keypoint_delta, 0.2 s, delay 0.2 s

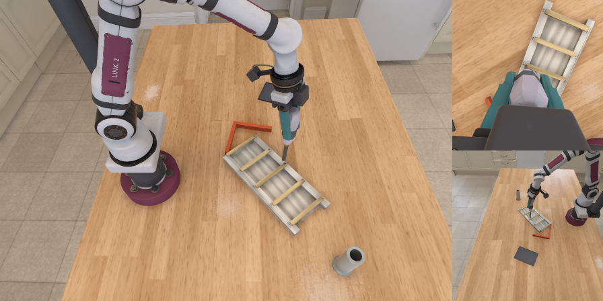R 131 541 430, 17 98 -13, -60 0 -80, 33. Camera 1489, -5 82 57, 100 6 0

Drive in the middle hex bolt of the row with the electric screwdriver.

R495512502493500494505500511
